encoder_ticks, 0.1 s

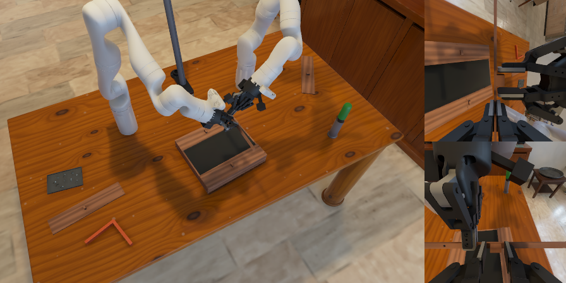R joints 14 20 -4 102 -54 55 104, 450 11 1056, 0 71 -70, 100 0 1, 30. L joints -23 19 -43 112 -42 48 11, 406 46 1051, 0 -71 -71, 0 -71 71, 3. Camera 1078 -391 1966, -51 27 -82, 45 89 1
2213,2276,2007,3213,1438,2678,3228,30,1787,2260,1564,3319,1565,2597,2168,3

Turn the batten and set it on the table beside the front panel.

2213,2276,2007,3213,1439,2678,3228,0,1787,2260,1564,3319,1565,2597,2168,0
